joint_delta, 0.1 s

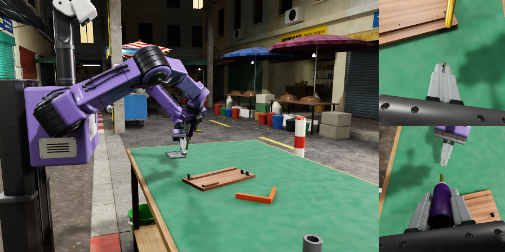R joints 121 10 58 82 -11 -47 118, 520 125 999, 0 64 -77, 91 31 26, 32. L joints 132 31 0 89 34 -63 69, 520 289 855, 0 -59 -80, -100 6 -4, 2. Torso joints 696. Base. Camera 268 -1093 1203, 20 97 -15, 98 -20 0

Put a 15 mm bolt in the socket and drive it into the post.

R500501501501500501499490 L484509532508536493529498 B500500500
